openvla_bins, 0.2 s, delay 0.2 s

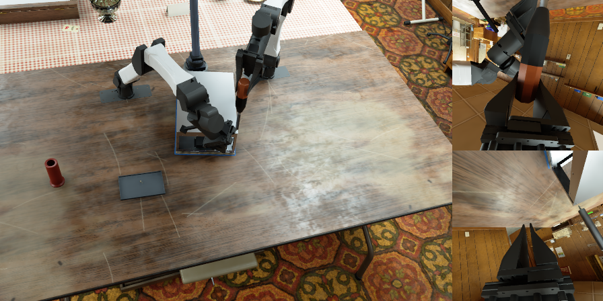R -11 -3 1507, 60 53 59, 28 -84 46, 10. L 51 -187 1425, -33 89 -32, 94 30 -14, 34. Camera 2071, 9 -62 -78

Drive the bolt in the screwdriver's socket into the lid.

128 128 128 128 128 128 33 128 129 129 128 128 128 77
